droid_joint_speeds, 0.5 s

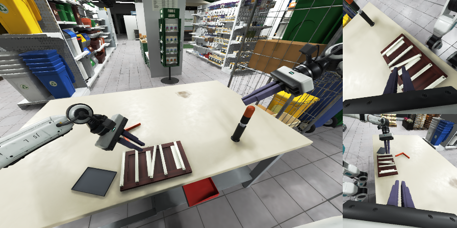R joints 61 83 -41 77 -51 91 -67, 458 -430 292, 30 70 -65, 92 -39 1, 8. L joints 73 34 -76 90 -80 67 -74, 492 23 110, -3 -58 -82, -84 46 -29, 14. Torso joints 316. Base. Head -16 38. Camera 153 -24 538, 76 -22 -61, -27 -96 0

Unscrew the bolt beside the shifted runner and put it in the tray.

[-0.10, -0.17, -0.04, 0.45, -0.08, -0.26, 0.17, 0.93, 0.12, -0.24, -0.10, -0.20, -0.16, 0.17, -0.55, 0.89, 0.000, 0.000, 0.000, 0.000, 0.00, 0.00]
